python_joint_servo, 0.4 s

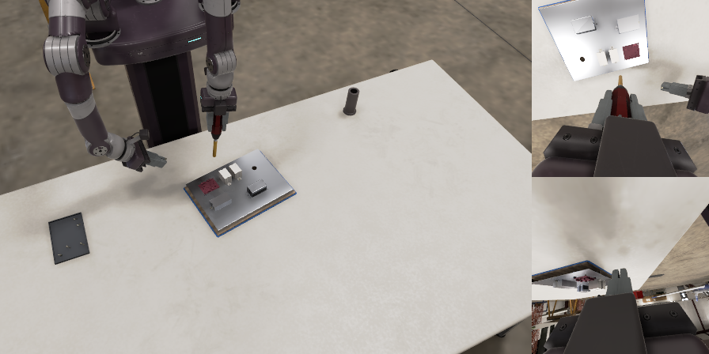R joints 20 52 54 77 72 42 -3, 336 -138 67, -1 68 -74, -100 -1 0, 2. L joints -20 34 19 110 30 15 -22, 390 38 209, 1 -13 -99, -24 -96 13, 30. Torso joints 819. Base. Camera 1300 -242 1193, -55 27 -79, 42 91 2
right.servo_j([0.348, 0.904, 0.939, 1.337, 1.258, 0.731, -0.053])
right.gripper.move(0.002)
left.servo_j([-0.350, 0.596, 0.334, 1.926, 0.520, 0.256, -0.383])
left.gripper.move(0.030)
torso.move(0.819)
base.move(0.000, 0.000, 0.000)

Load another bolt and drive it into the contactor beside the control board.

right.servo_j([0.349, 0.900, 0.938, 1.341, 1.256, 0.731, -0.051])
right.gripper.move(0.000)
left.servo_j([-0.356, 0.410, 0.633, 1.831, 1.137, 0.329, -0.854])
left.gripper.move(0.000)
torso.move(0.818)
